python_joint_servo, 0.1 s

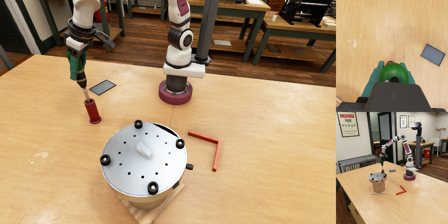R joints 43 11 112 -39 52 53, 243 -324 229, -2 -39 -92, -100 6 0, 35. Camera 715 33 552, -72 -6 -69, -13 99 5
arm.servo_j([0.745, 0.189, 1.956, -0.685, 0.911, 0.926])
arm.gripper.move(0.035)

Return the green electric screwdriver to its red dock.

arm.servo_j([0.748, 0.234, 2.020, -0.703, 0.793, 1.028])
arm.gripper.move(0.025)
